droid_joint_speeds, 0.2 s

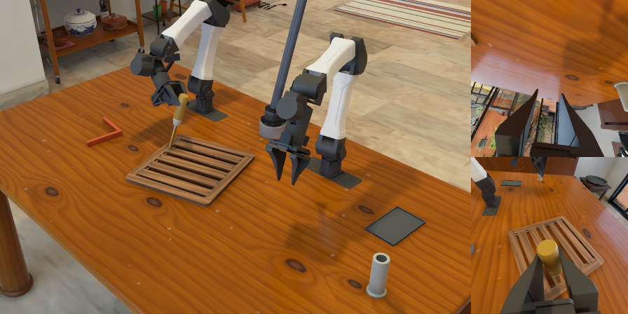R joints 2 -20 136 37 35 103, 297 -126 183, 22 83 -51, 96 -9 28, 31. L joints -13 -18 118 45 91 1, 346 366 148, 56 14 -82, -24 97 0, 40. Camera 1321 1198 1026, -58 -61 -54, -72 69 -2

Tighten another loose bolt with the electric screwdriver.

[-0.44, 0.99, -0.76, 0.97, -0.58, -0.61, 0.72, 0.00, 0.00, 0.00, 0.00, 0.00, 0.00, 0.46]
